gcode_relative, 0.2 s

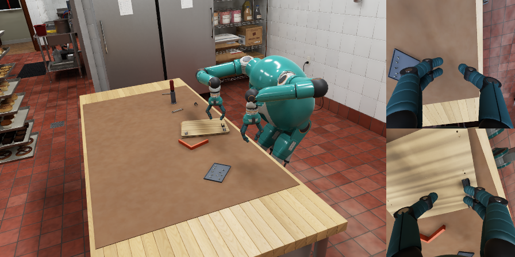R 424 -33 842, 0 0 -100, -87 49 0, 50, tips 0 -34 145, 12 33 147, -12 33 147. L 410 399 893, 0 0 -100, -96 27 0, 29, tips 0 24 145, 12 -22 146, -12 -23 146. Base. Camera 1119 1621 1669, -27 -85 -45, -94 34 -7

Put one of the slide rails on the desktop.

T1 G91 G1 X15.0 Y-42.1 Z-0.2 A-0.1 B0.4 C-8.0 S50.0
